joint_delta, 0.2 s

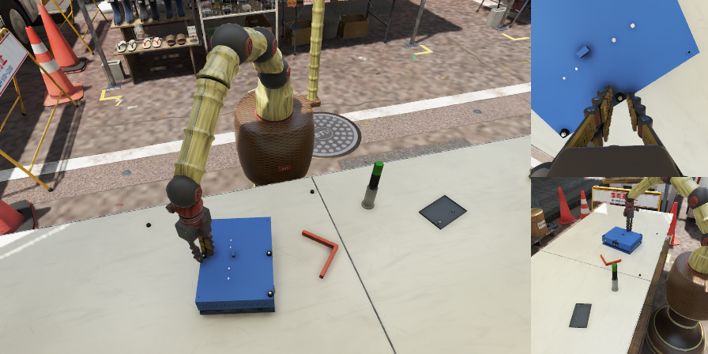R joints 32 41 16 70 0 53 -78, 641 -377 108, 0 -1 -100, 73 -69 0, 24. Torso joints 181. Base. Camera 1221 -277 961, -70 13 -70, 22 98 -4

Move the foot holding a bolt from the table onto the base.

R498489499506498504508501
